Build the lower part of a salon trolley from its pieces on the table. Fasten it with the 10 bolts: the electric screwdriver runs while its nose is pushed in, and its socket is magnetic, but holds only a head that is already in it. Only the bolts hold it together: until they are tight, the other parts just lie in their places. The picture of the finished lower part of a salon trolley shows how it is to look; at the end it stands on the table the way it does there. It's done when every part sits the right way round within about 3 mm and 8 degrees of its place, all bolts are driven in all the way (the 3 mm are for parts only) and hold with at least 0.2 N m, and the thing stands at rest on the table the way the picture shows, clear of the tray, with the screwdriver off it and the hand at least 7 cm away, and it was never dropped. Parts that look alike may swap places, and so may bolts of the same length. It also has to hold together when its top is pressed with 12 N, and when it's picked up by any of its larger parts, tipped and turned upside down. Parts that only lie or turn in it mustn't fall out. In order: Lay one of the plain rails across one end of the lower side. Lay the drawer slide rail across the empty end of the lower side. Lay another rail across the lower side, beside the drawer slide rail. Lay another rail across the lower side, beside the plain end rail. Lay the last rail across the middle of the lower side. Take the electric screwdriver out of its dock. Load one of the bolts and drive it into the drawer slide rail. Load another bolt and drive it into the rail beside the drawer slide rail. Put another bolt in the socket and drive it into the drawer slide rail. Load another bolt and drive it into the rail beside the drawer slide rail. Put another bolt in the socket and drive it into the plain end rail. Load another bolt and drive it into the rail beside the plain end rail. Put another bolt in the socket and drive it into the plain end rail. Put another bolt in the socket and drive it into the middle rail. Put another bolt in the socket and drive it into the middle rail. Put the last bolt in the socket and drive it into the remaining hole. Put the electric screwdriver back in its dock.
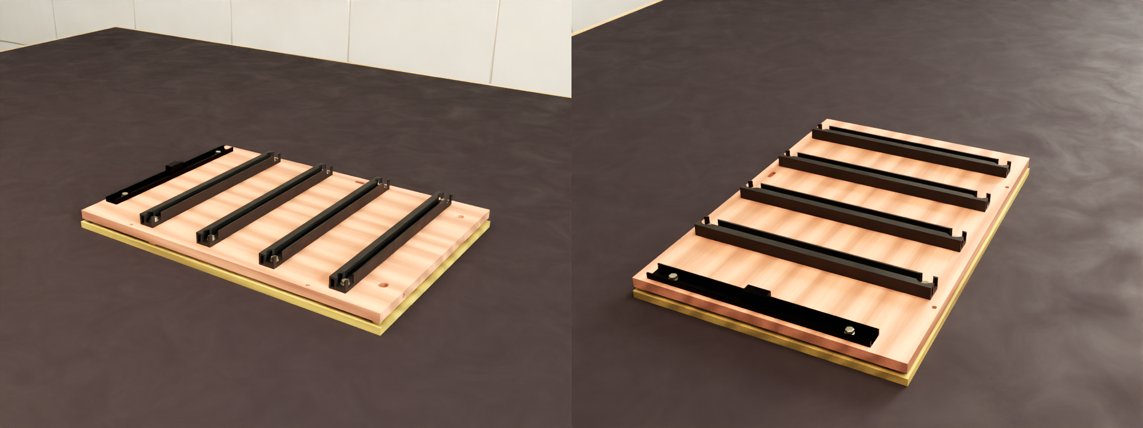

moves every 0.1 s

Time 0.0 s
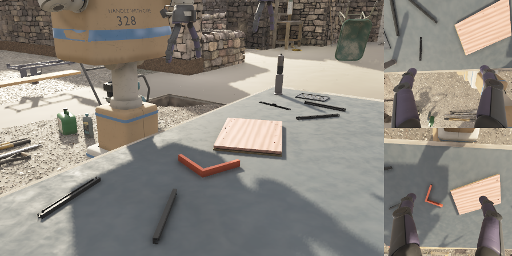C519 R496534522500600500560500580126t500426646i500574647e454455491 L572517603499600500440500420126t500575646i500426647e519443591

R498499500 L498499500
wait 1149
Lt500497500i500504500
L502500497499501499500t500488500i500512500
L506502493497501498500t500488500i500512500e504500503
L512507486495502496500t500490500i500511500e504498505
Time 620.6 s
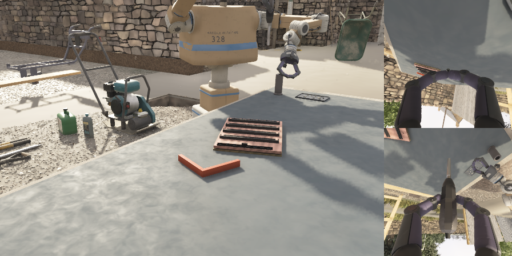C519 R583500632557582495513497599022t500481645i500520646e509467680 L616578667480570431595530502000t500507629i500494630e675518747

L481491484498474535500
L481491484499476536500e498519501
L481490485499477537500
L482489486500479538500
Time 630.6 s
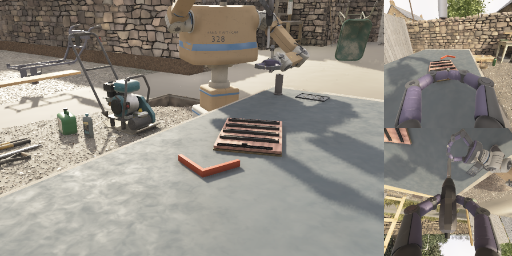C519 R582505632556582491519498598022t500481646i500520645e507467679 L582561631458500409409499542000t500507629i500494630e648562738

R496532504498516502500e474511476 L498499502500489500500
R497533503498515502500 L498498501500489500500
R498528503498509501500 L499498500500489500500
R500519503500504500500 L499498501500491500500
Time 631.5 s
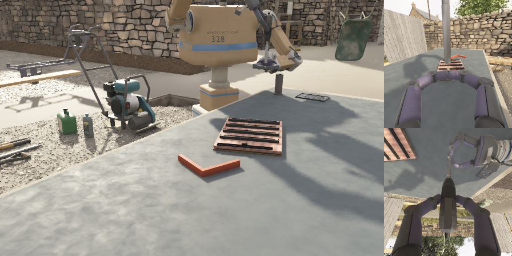C519 R582519633552583480536500593022t500481646i500520645e497474669 L582561631475500403403499525000t500507629i500494630e640568738

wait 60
L500497502
L500496504
L500495503
L500494502
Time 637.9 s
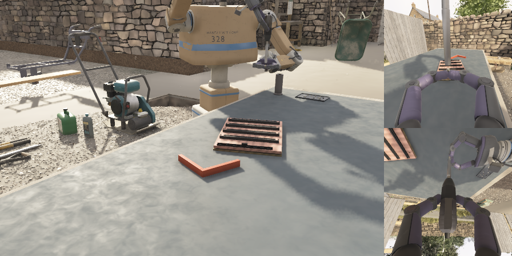C519 R582519633552583480536500593022t500481646i500520645e497474669 L582560632475500403403499525000t500507629i500494630e640568739

L499493501
L499493501
L499494501
L500496501
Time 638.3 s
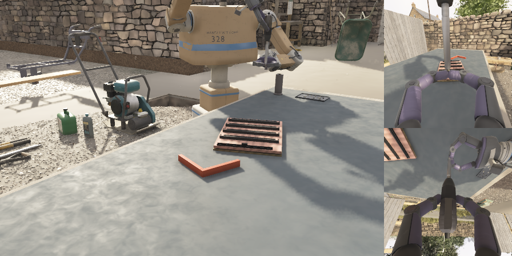C519 R582519633552583480536500593022t500481646i500520645e497474669 L582558632475501403403499525000t500507629i500494630e641568738

hold
L500498501
hold
hold
hold
hold
hold
hold
hold
hold
hold
hold
Ri500455471
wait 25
L500498501
L500496501
L500494501
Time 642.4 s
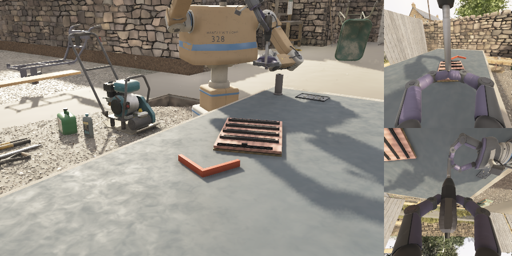C519 R582519633552583480536500593022t500481646i500520645e497474669 L583558631475500403403499525000t500507629i500494630e641567738

hold
L499497501
hold
hold
R499500502
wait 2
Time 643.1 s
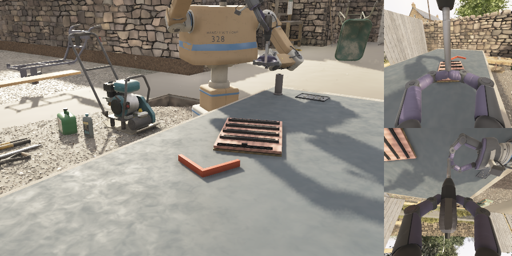C519 R582519633552583480536500593022t500481645i500520645e497474669 L582557631475500403403499525000t500507629i500494630e641567738

hold
hold
hold
hold
hold
hold
hold
Lt500497498
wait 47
Rt500531483
hold
hold
hold
hold
hold
hold
hold
hold
hold
hold
hold
hold
hold
hold
hold
hold
hold
hold
hold
hold
hold
hold
hold
hold
hold
hold
hold
hold
hold
hold
hold
hold
hold
hold
hold
hold
hold
hold
Li500506496
hold
hold
hold
hold
hold
hold
hold
hold
hold
hold
hold
hold
hold
hold
hold
hold
hold
hold
hold
hold
hold
hold
hold
hold
hold
hold
hold
hold
hold
hold
hold
hold
hold
hold
hold
hold
Lt500498499i500504497
Lt500499500i500501500
L500499501t500501500i500499500
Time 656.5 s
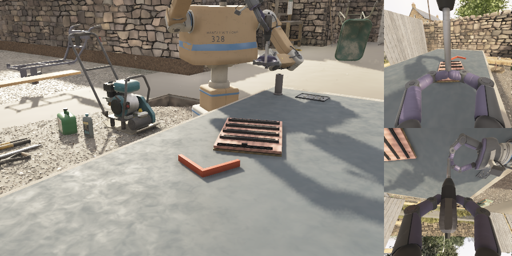C519 R582519633552583480536500593022t500481645i500520645e497474669 L582557631475500403403499525000t500508630i500494630e641567738

Lt500504500i500496500
L500499502t500506500i500493500
L500500503t500507500i500493500
L500501505t500506500
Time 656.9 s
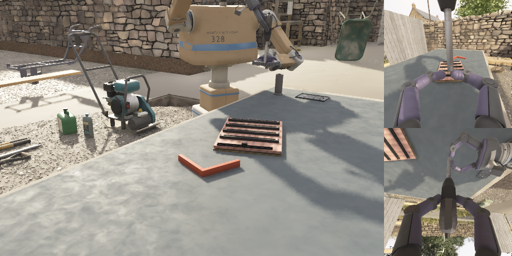C519 R582519633551583480536500593022t500481645i500520645e497474668 L583557632475500403403499525010t500514629i500488630e641567738

L501503509t500505500
L503504513t500499501i500500501
L504503515
L504501516499500497500t500497500e508500508
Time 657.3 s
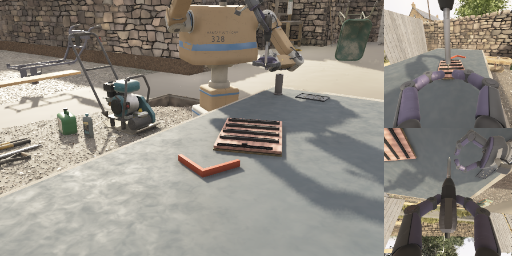C519 R582519633552583480536500593022t500481645i500520645e497474668 L584559637475500403403500525011t500515630i500487631e643569742

L506501517499500489500
L509502518499500478500
L512503518499501467500
L514503518499502459500e526479502
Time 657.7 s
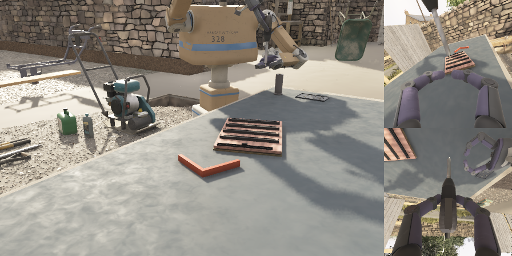C519 R582519633552583480536500593022t500481645i500520645e497474668 L589561644476508403410535525011t500514630i500487631e650566745

L516504517499504455500
L517504516500506454500
L517505515500507454500
L516506515500509455500e525468501
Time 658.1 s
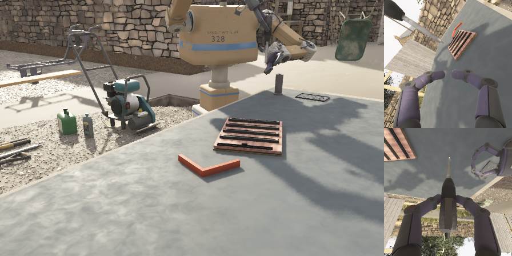C519 R582519633552583480536500593022t500481645i500520645e497474668 L596563651478523405454583531010t500514630i500487631e661556747

L516507515500511456500
L517507515501512455500
L517507514501514456500
L517507514502516456500e515462500
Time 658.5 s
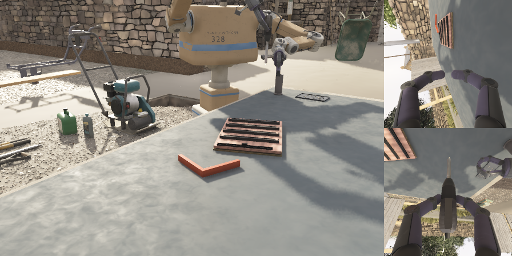C519 R582519633552583480536500593022t500481645i500520645e497474668 L603567657480537409519592533010t500514630i500487631e670543749

L516507514502518457500
L516507514502519458500
L516508514503520459500
L517507514503521459500e505469496
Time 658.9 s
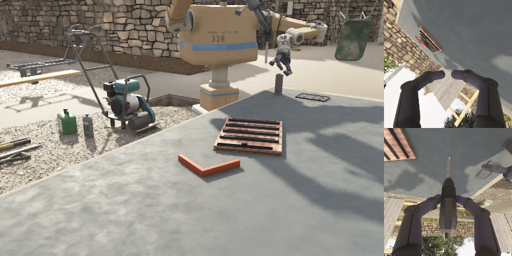C519 R582519633552583480536500593022t500481645i500520645e497474668 L611571663483551415576561521010t500514630i500487631e674530750

L517507513503523460500
L516508513504524461500
L516507512504526462500
L516507512505527462500
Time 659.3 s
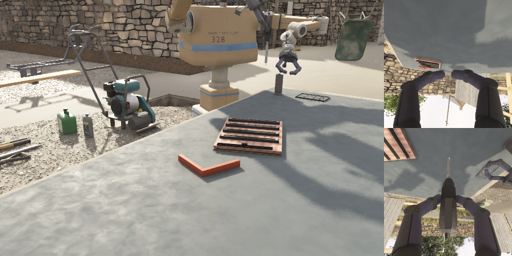C519 R582519633552583480536500593022t500481645i500520645e497474669 L618575668486563424599509489010t500514630i500487631e676521750

L516507512505529463500
R498498501 L516506512505530465500
L516506512505531466500e500485501
L516506512505532467500
